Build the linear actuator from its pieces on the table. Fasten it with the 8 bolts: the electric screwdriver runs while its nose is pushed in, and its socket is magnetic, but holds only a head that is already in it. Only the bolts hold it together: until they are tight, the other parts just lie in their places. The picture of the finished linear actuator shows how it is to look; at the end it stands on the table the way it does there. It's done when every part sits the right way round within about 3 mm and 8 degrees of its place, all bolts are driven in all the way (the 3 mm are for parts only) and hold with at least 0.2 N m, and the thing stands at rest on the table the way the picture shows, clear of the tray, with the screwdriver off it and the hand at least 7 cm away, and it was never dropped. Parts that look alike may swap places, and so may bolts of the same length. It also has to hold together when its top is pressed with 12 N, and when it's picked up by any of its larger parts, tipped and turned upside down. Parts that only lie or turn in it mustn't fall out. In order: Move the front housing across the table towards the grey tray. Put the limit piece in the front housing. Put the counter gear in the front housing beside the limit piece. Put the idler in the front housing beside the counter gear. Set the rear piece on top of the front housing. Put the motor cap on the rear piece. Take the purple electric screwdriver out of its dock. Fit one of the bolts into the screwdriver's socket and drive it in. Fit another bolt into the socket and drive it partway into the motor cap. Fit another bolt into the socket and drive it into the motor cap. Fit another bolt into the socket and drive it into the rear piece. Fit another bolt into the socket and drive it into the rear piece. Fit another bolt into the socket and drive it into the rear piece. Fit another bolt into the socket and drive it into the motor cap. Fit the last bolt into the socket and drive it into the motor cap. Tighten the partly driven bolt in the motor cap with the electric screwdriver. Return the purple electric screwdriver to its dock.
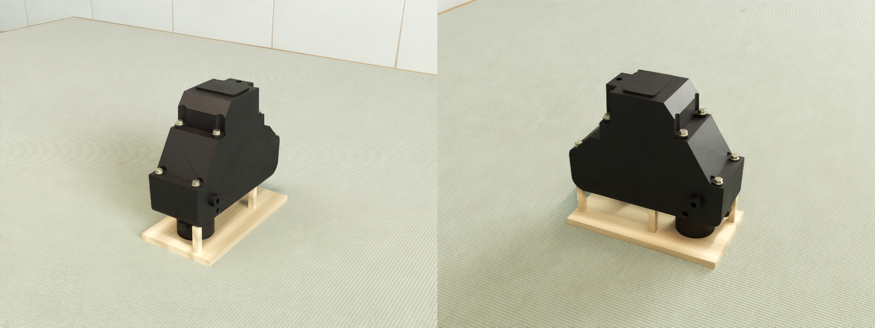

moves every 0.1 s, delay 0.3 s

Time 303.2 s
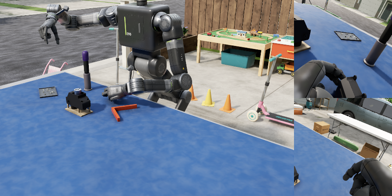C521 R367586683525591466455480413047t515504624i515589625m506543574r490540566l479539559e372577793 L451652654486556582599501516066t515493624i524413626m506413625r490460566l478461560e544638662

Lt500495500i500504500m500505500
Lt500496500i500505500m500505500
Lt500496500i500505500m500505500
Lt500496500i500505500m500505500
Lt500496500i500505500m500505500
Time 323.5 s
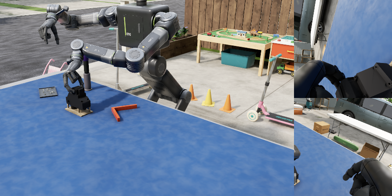C521 R366586683525591466455480413047t515504624i515589625m506543574r490540566l479539559e372577794 L411630614543582462566499575045t515484625i524424626m506425626r490458559l479459553e482599632

hold
Ll501500501
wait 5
Lt499496499
hold
Lt499495500
Lt500495500
hold
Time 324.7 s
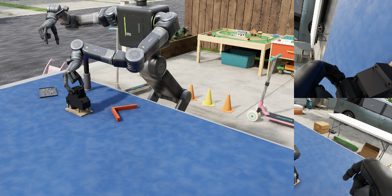C521 R366586683525591466455480413047t515504624i515589625m506543574r490540566l479539559e372577794 L411630614543582462566499575045t515484624i524424626m506425626r490458560l479460555e482599632

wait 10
Lt501495499
hold
Lt501495500
hold
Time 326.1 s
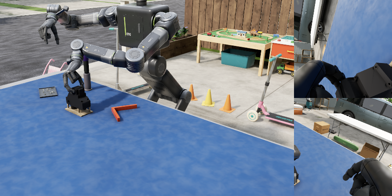C521 R366586683525591466455480413047t515504624i515589625m506543574r490540566l479539559e372577794 L411630614543582462566499575045t515484624i524425626m506425626r490458560l479460555e482599632

hold
hold
hold
hold
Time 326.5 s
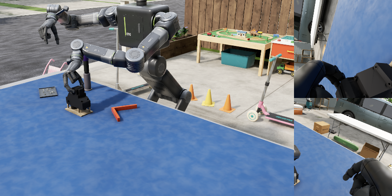C521 R366586683525591466455480413047t515504624i515589625m506543574r490540566l479539559e372577794 L411630614543582462566499575045t515484624i524424626m506425626r490458560l479460555e482599632

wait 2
Lt500496499
Lt500498500i500501500m500501500
Lt500501500i500499500m500499500
hold
Lt500502500i500498500m500498500
Lt500502500i500497500m500497500
Lt500504500i500496500m500496500
Lt500505500i500493500m500493500r500500502l500500502
Lt500503500r500502503
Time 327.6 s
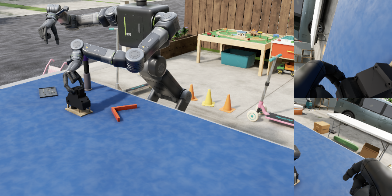C521 R366586683525591466455480413047t515504624i515589625m506543574r490540566l479539559e372577794 L411630614543582462566499575048t515486625i524423626m507423626r490458560l479460555e482599632

Lr500501504l500500503
Lr500501503
L501498500l500500502
L501495500r500500502
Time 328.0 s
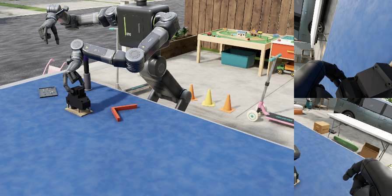C521 R366586683525591466455480413047t515504624i515589625m506543574r490540566l479539559e372577794 L411630614543582462566499575059t515491625i524416626m507416626r490459562l479460556e482599632

L501490500l500501501
L501485500
L501482501
L501480501
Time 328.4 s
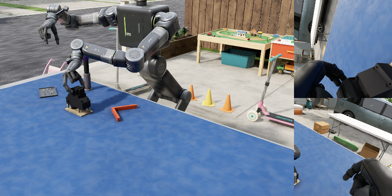C521 R366586683525591466455480413047t515504624i515589625m506543574r490540566l479539559e372577794 L411629614543582462566499575060t515491625i524415626m507415626r490460566l478460559e482598632

L502483501
L502488500
L502494499
hold
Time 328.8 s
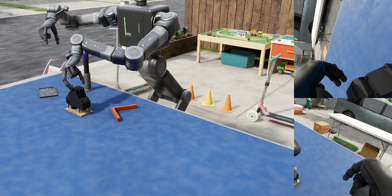C521 R366586683525591466455480413047t515504624i515589625m506543574r490540566l479539559e372577794 L411622614543582462566499575060t515491625i524415626m507415626r490460566l478461559e481596631

hold
L501499500
hold
hold
hold
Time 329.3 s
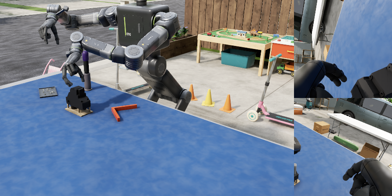C521 R366586683525591466455480413047t515504624i515589625m506543574r490540566l479539559e372577794 L411620614543582462566499575060t515491625i524415626m507415626r490460566l478461559e481594631

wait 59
B501499500
B506492500
B513482499
L498500501500501500500 B517476499
B514479499
hold
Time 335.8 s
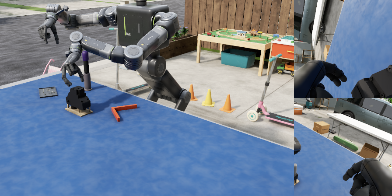C521 R365585683524591466456479413047t515504624i515589625m506543574r490540566l479539559e370577794 L409620614543582462566500575060t515491625i524415626m507415626r490460566l478461559e479594631

hold
hold
hold
hold
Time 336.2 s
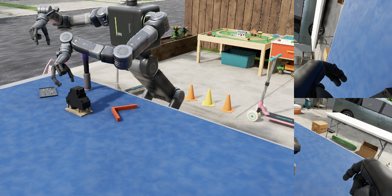C521 R353587686526590466455480413047t515504624i515589625m506543574r490540566l479539559e361577795 L398621616543582462567499574060t515491625i524415626m507415626r490460566l478461559e470595632

hold
L498499501
hold
hold
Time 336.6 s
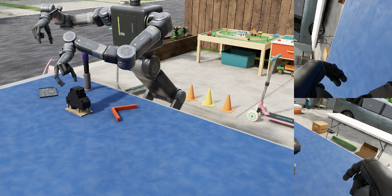C521 R356586685525591466455480413047t515504624i515589625m506543574r490540566l479539559e361577795 L400620615543582462567500574060t515491625i524415626m507415626r490460566l478461559e471595632

hold
hold
hold
hold
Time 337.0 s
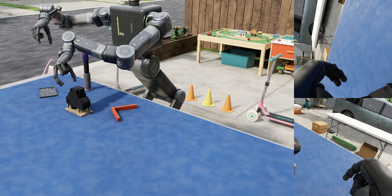C521 R356586685525591466455480413047t515504624i515589625m506543574r490540566l479539559e361577795 L400620615543582462567500574060t515491625i524415626m507415626r490460566l478461559e470595632

Lt506497501i501494499m500498500
Lt531480498i503480497m500483501r501503508l501501503
Lt550454485i507458486m500462498r498485541l499499520
Lt544434467i508450473m499445484r492438553l489471543
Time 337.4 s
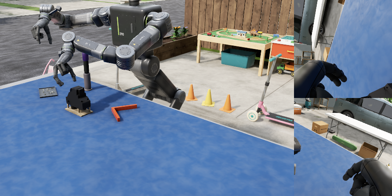C521 R356586685525591466455480413047t515504624i515589625m506543574r490540566l479539559e361577795 L400620615543582462567500574061t515491625i524415626m507415626r490460566l478461559e470595632

Lt523444466i507463473m499453478r487397520l475428530
Lt503465477m499468476r490413489l473422502
Lt502488489i502493491m500484484l482450483
Lt498494496r499486486l495482486
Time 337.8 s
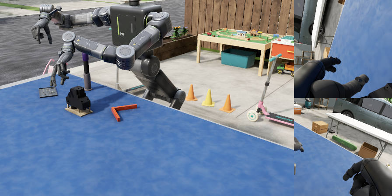C521 R356586685525591466455480413047t515504624i515589625m506543574r490540566l479539559e361577795 L400620615543582462567500574056t571437604i532365606m506366618r485424620l476447596e470595632

Lm500498497r499493492l499493492
Lt497497499l499495494
Lr500498498
hold
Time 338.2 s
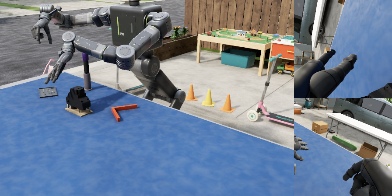C521 R356586685525591466455480413047t515504624i515589625m506543574r490540566l479539559e361577795 L400620615543582462567500574051t571414587i535354593m506343598r477355597l451380587e470595632

hold
hold
hold
hold
hold
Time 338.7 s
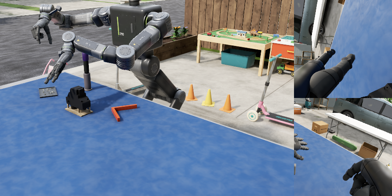C521 R356586685525591466455480413047t515504624i515589625m506543574r490540566l479539559e361577795 L400620615543582462567500574049t569412586i535354593m506343597r477352593l451376581e470595632

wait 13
L502498501500500501500
L503498504501500503500
L504497508503499507500
L505496513505499513500
L506493516507499517500
L508494518508498518500
L508494519508498518500
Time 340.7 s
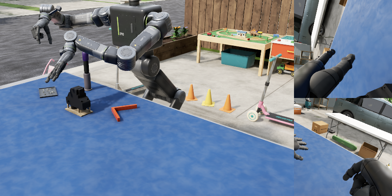C521 R356586685525591466455480413047t515504624i515589625m506543574r490540566l479539559e361577795 L400620618538586464567502575049t569412586i535354593m506343597r477352593l451376581e472596631

L508494520508498519500
L507494520508499519500e518515499
L508495519508499519500
L508495519508498519500e518515501
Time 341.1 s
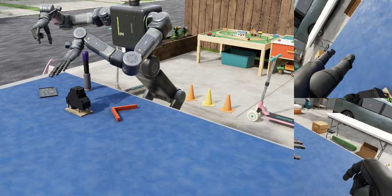C521 R356586685525591466455480413047t515504624i515589625m506543574r490540566l479539559e361577795 L402618625515595474563511577049t569412586i535354593m506343597r477352593l451376581e478602631

L507496519508498519500
L507496519508499518500
L507496519508499519500
L507495519508498519500
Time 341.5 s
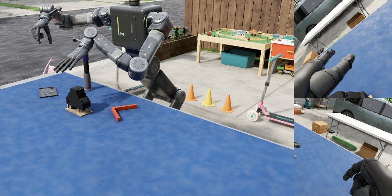C521 R356586685525591466455480413047t515504624i515589625m506543574r490540566l479539559e361577795 L403616634489598485558518580049t569412586i535354593m506343597r477352593l451376581e486609631

L507496520508498519500
L507497520508499519500
L508497521508499519500e523519513
L508497520508499519500
